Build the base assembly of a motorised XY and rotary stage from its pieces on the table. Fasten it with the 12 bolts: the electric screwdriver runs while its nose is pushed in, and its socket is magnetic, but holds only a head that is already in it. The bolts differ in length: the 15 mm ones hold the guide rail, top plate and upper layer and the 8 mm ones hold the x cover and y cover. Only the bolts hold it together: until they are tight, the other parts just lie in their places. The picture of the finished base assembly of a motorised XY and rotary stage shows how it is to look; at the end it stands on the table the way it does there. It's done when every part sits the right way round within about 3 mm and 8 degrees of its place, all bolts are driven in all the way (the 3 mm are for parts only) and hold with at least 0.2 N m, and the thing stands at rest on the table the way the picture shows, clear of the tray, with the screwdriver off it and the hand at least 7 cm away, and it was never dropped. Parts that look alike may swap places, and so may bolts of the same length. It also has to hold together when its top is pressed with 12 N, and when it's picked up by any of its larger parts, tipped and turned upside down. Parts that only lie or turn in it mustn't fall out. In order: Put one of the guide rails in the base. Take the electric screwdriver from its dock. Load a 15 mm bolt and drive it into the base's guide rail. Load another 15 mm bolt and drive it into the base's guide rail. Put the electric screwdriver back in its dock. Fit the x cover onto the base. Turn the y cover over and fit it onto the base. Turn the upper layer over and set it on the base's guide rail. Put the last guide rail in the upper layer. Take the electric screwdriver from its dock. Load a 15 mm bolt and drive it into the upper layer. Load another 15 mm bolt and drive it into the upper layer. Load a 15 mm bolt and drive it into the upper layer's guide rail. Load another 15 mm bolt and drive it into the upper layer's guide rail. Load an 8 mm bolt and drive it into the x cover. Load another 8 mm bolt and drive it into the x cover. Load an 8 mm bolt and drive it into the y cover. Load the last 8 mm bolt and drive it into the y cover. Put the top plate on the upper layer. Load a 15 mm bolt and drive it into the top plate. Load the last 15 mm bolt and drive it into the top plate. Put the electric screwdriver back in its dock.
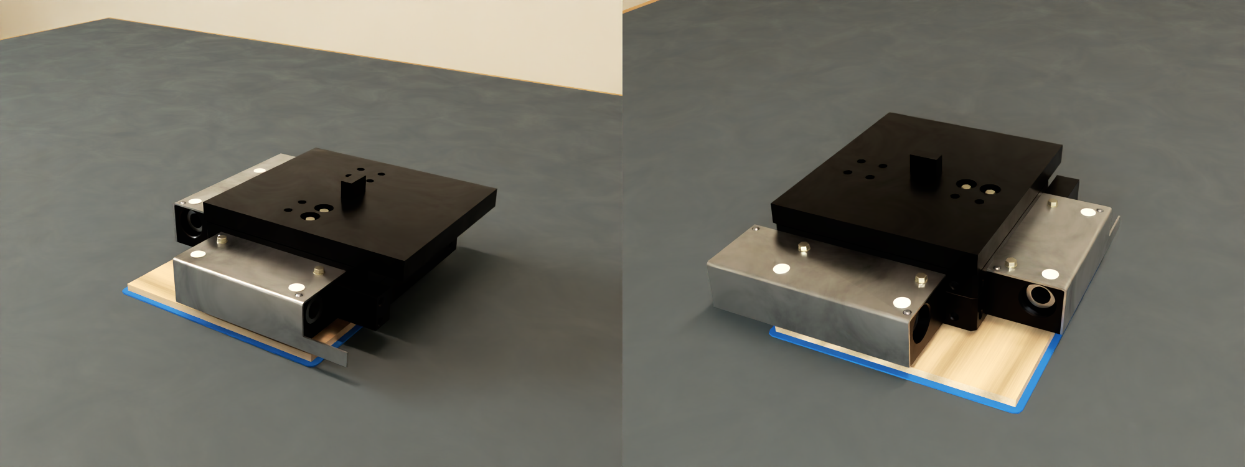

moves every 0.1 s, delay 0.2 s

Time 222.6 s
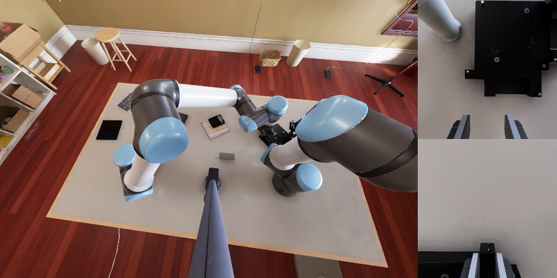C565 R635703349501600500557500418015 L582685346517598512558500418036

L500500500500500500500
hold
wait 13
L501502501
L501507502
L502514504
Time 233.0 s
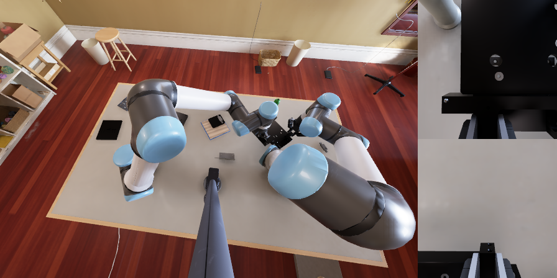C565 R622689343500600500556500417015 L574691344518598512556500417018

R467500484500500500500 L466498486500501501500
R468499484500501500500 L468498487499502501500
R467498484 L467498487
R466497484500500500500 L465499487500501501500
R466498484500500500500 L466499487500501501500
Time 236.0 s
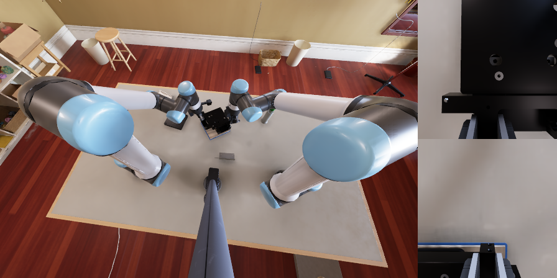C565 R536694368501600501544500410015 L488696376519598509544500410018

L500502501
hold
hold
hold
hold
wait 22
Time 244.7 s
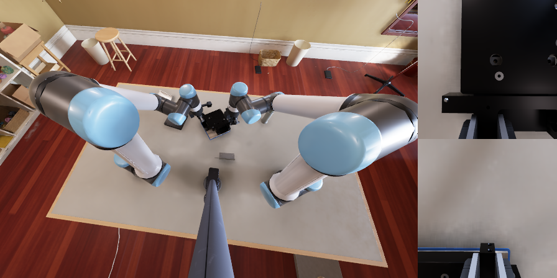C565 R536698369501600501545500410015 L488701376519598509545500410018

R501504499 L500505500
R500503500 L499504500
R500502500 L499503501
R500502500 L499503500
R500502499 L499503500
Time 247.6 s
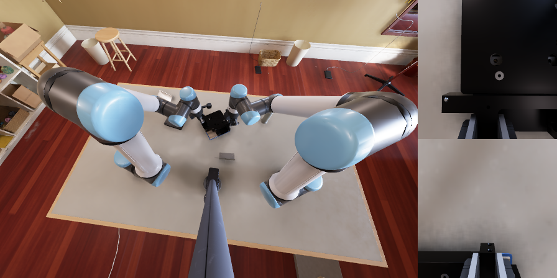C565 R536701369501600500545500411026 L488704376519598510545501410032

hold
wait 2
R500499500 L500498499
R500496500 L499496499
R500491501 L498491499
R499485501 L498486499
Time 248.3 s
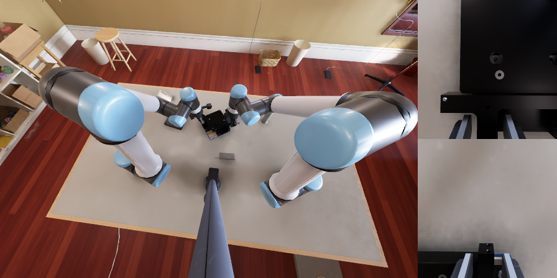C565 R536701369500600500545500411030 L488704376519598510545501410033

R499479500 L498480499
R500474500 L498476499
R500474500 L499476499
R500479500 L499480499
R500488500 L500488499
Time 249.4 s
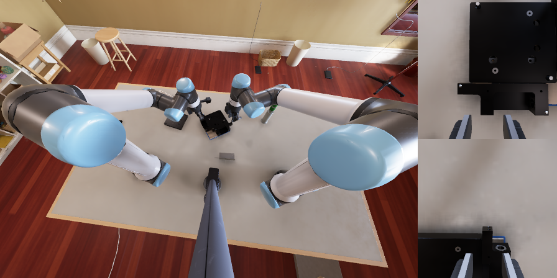C565 R536686369501600500545500411030 L487690375518598510545501410033

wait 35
R500500500500500500528 L500500500500500500527
R504496501500499500500 L494501502499498500500
R508490502500497500500 L484501505499494500500
R515479503500493500500 L471500510498488500500
R521469504500490500500 L460500515498482500500
R526465505500488500500 L453500517497479501500
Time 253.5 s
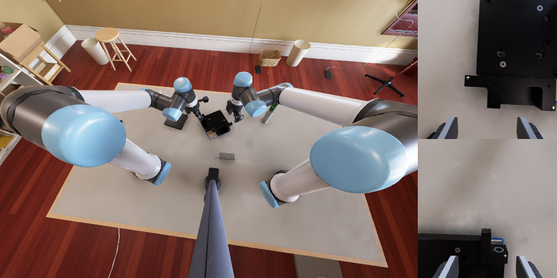C565 R539683369500600500548500413058 L482690376518598510550500414060

R529465507500486500500 L449499518497478502500
R533467508500484500500 L448500518497478502500
R536470507499483499500 L449501517497477501500
R538472508499483499500 L450501516498477501500
R540472508500483499500 L450501516498478502500
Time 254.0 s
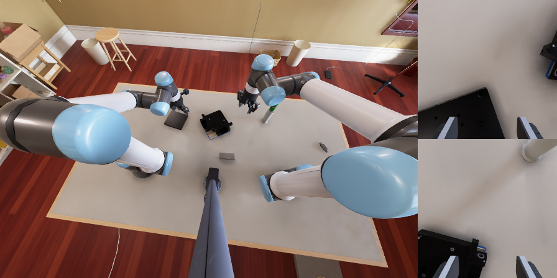C565 R554665373499600501569501428058 L456690386514598511580495440060

R541473507500483499500 L451501517497478502500
R541474508499482499500 L450500519497477502500
R542476508499482499500 L448501519497477501500
R542477508499482499500 L447502519498477501500
R543484508500481499500 L448501518498478502500
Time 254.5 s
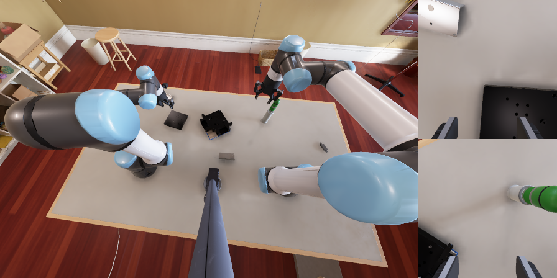C565 R576651377499600500589501455058 L429690395508599510598494479060

R543491508500481499500 L449500518497478502500
R535496507499485499500 L450500519497477501500
R523498505499489499500 L450501519498477501500
R512500502500494499500 L449502519498477501500
L448502518498478501500
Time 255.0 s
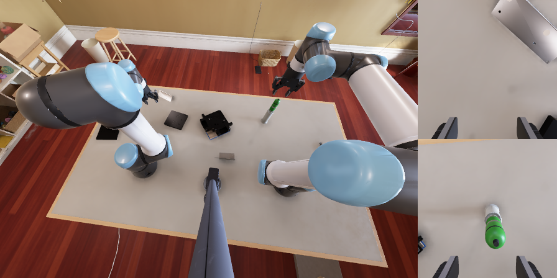C565 R597644381499600500599501484058 L401691405504600508598494521060

L448501518498478501500
L450501518498478501500
L449501518498477501500
L448500517498477501500
L450499517498478500500
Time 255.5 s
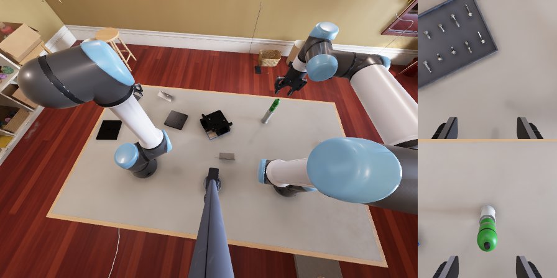C565 R598644381500600500599500488058 L373692415501600505580496560060

L453500517498480500500
L463500514498484501500
L475501509499489501500
L487500505500494501500
hold
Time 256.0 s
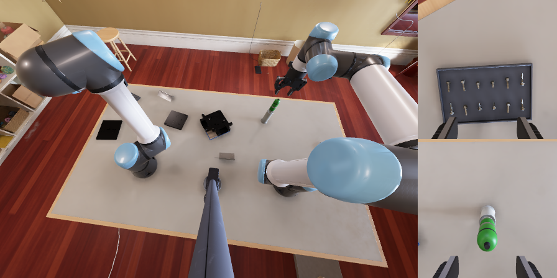C565 R599644381500600500599500488058 L349692423500600501554499584060

L500500500
hold
L500500500
hold
hold
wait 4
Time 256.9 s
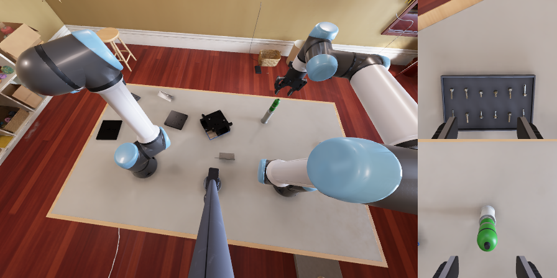C565 R599644381500600500599500488058 L347692424500600501551499586060

hold
R500502500
R500507500
R499514500
R499521500
R499525499
R500526499
R500526500
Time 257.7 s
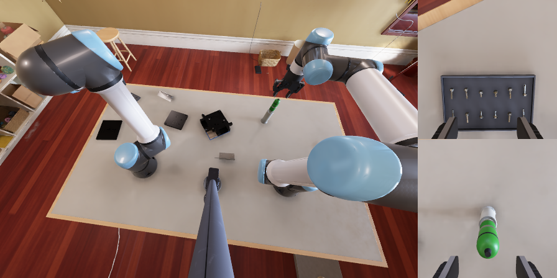C565 R598650381500600500599500488058 L347692424500600501551499586060

R500525500
R501522500
R501518500
R501514500
R500510500
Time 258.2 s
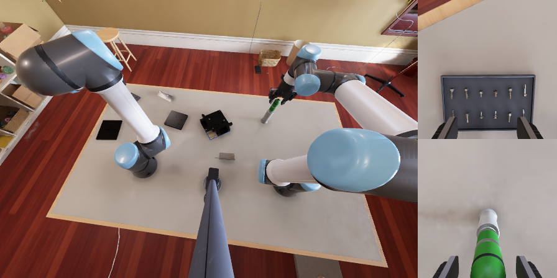C565 R598664381500600500599500488058 L347692424500600501551499586060

R500506501
R500505500
R500504500
R500503500
R500502500
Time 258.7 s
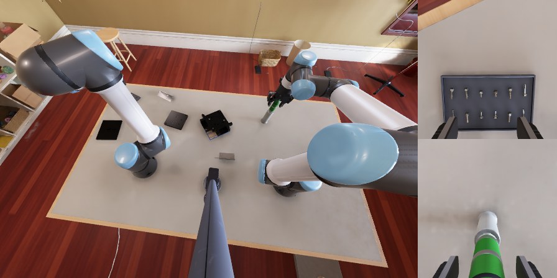C565 R599669381500600500599500488058 L347692424500600501551499586060

hold
hold
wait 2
R500500500500500500460
R500500500500500500460
R500500500500500500460
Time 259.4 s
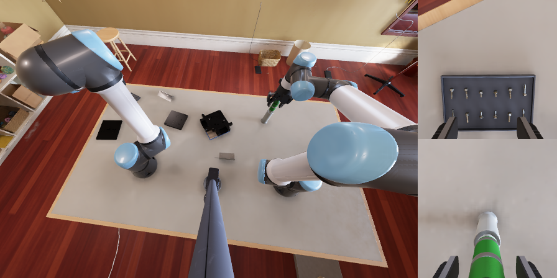C565 R599670381500600500599500488058 L347692424500600501551499586060

R500500500500500500467
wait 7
R500500500
R500498500
R500495500
R500487500
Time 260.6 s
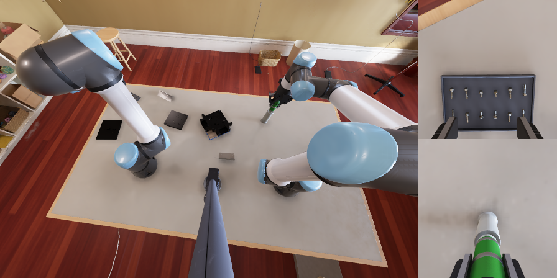C565 R599670381500600500599500488031 L347692424500600501551499586060

R500480499
R500471499
R500465500
R501462501
R501461500
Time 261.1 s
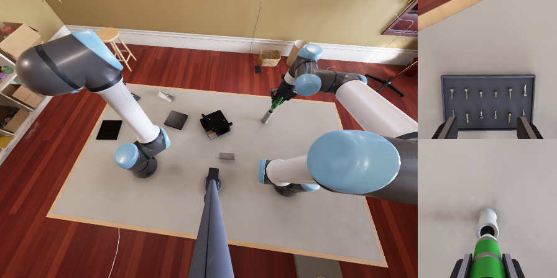C565 R598660380500600501599500488031 L347692424500600501551499586060

R500461500
R499463500
R500471501
R500480501
R500491500
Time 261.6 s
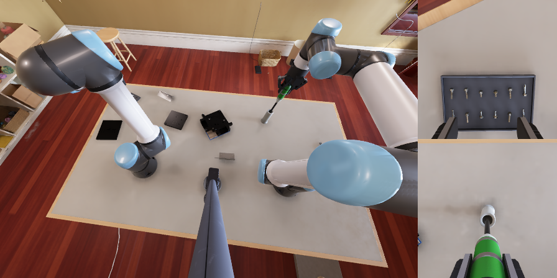C565 R598640380500600501599500488031 L347692424500600501551499586060

hold
hold
R500499501
hold
hold
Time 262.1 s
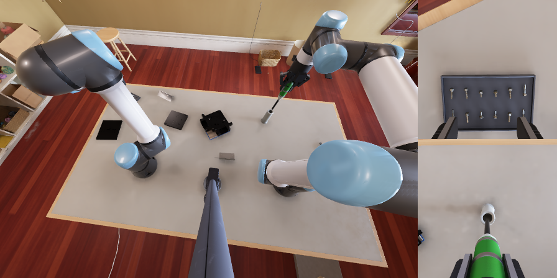C565 R598636380500600500599500488031 L347692424500600501551499586060

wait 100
L500500500500500500460
R495497499 L499503496499500500460
R488494497 L498507489498499501460
R477490495 L497514479496499502487
R465486493 L496520470494499504500
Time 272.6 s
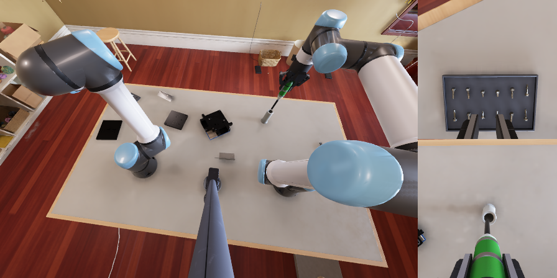C565 R597636380500600500599500488031 L346693422500600500551500586011

R457483493 L496520470494499504500
R454484493 L497515478495500503500
R452487492 L498509488
R451491491 L499503496
R450494491 L500500499499499500500
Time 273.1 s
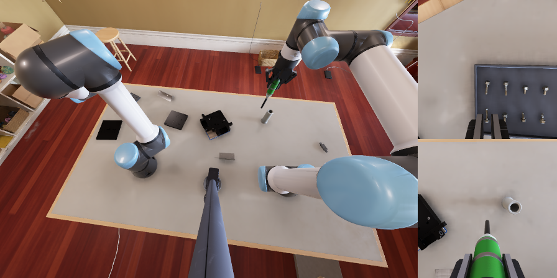C565 R576628376501600501599500488031 L345702409494599491550511586008

R450497491
R450499491
R449499491
R449500491
R450501491
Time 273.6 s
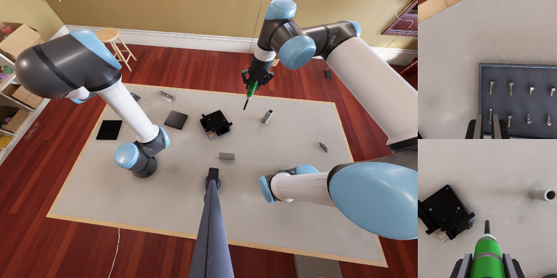C565 R549626371500600500599500488031 L345702409494599490549512587008

R449501490
R449500490500500500500
R449499490
R450499490
R449500490
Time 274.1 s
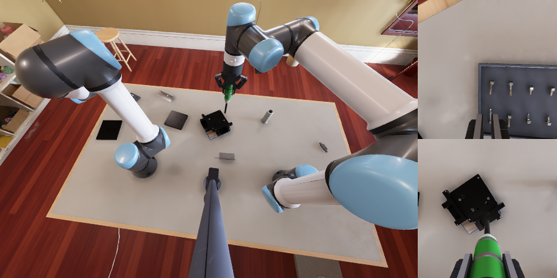C565 R521627366501600500599499488031 L345702409494599490549512587008

R449501489
R449505489
R451510491
R452514492
R454514492
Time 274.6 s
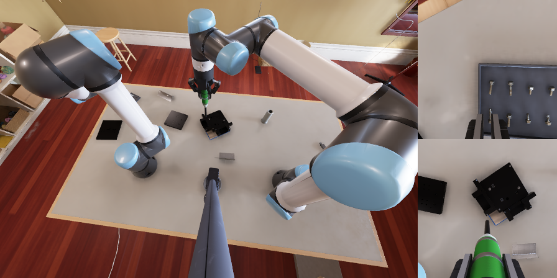C565 R493628360501600500599499488031 L345702409494599490549512587008

R462512493
R474509495
R486504497
R496501500
hold
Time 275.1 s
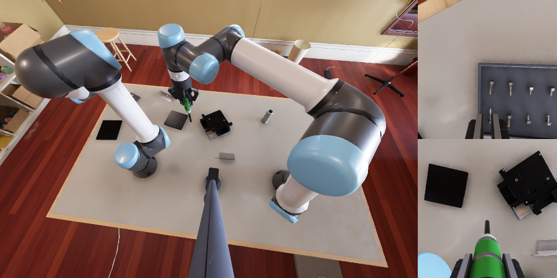C565 R474635356501600500599499488031 L345702409494599490549512587008

hold
R500499500
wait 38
L500503500500501500500
L500506500
L501509500500501501500
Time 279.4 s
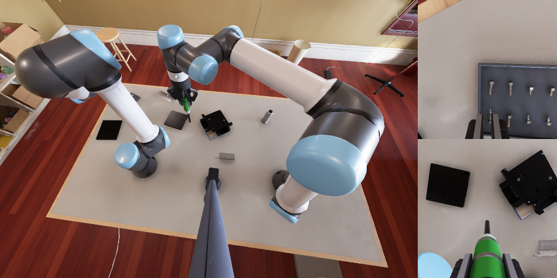C565 R473635356500600500599500488031 L345702409494599490549512587008

L501511500500501501500
L501512500
L500510500
L499507500
L499504500
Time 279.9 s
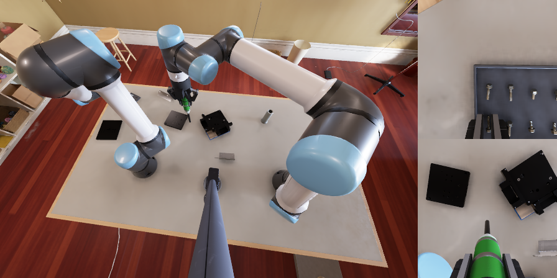C565 R473635356500600500599500488031 L345707409494599490550512586008

hold
L500502500
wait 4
L500502501
L501501503
L502501504
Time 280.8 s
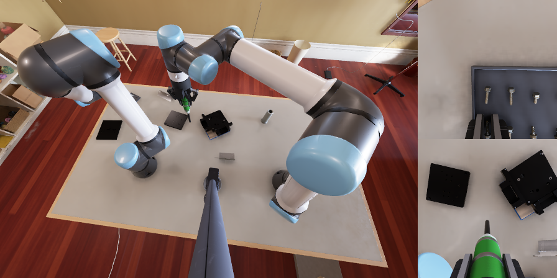C565 R473635356500600500599500488031 L345708409493599490550512586008

L502502504
L502501503
L502502501502501499500
L501502499505501497500
L500502498506500495500
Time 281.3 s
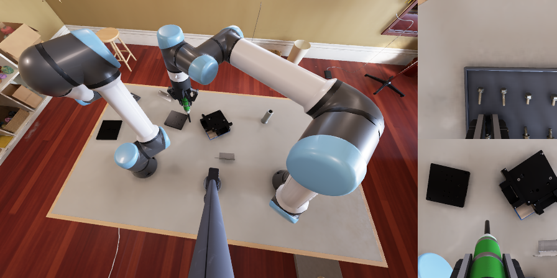C565 R473635356500600500599500488031 L346708411493599490550512586007

L499502498507500495500
L500502498506500497500
L500502498
hold
R500499500 L500502499
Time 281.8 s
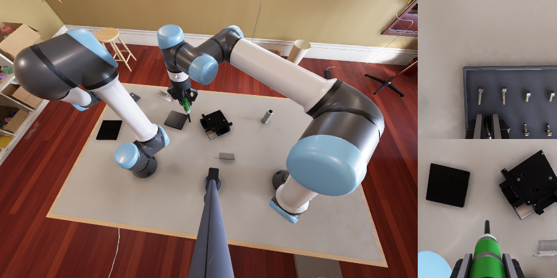C565 R473635356500600500599500488031 L345709410499600501551500586008

hold
hold
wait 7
L500502499500500499497
hold
hold
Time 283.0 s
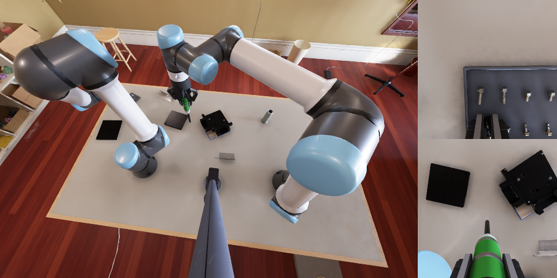C565 R473635356500600500599500488031 L345709410500600501551499586008

hold
hold
hold
hold
hold
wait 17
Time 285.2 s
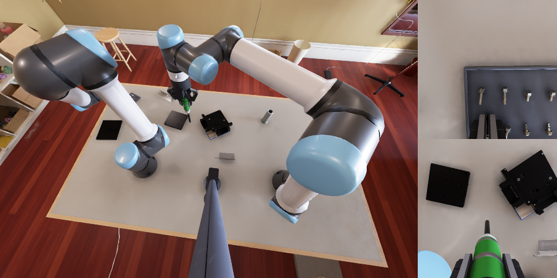C565 R473635356500600500599500488031 L345709410500600501551499586002

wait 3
R500501500501500500500 L500500500
R500504500 L500496500
R500508500 L500488500
R500512501 L500480500
R500512501 L504477498499501499500
R500510500 L512477494498502496500
R500507500 L525483489497503491500
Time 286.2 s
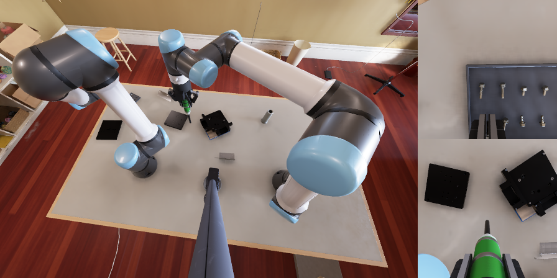C565 R473638356500600501599500488031 L346704410500600501551499586002

R500505500 L538491485495505487500
L547495481493507485500
L551496480493507483500
L551498479492506482500
L550499479491506483500
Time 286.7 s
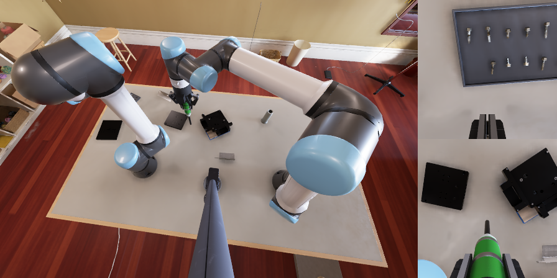C565 R473642356500600501599500488031 L361696403517598493557496582002

L550499480491506483500
L550499482491505483500
L548499482491504484500
L550498480490503484500
L550498479490503484500
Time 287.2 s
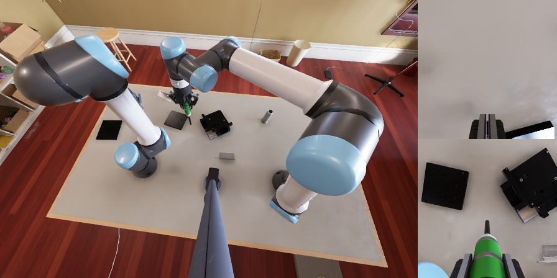C565 R473642356500600501599500488031 L388696393543587476564489576002

L549499479490503485500
L550499479489502485500
L549498480488501486500
L549497479488501486500
L548497479488501487500
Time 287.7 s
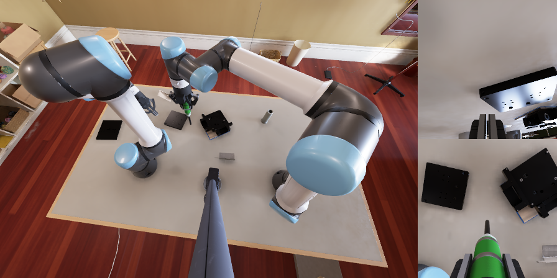C565 R473642356500600501599500488031 L415695382563567459564486575002

L549498479487500488500
L550499479487500489500
L549499479487499490500
L548498480487498491500
L547498481487498491500
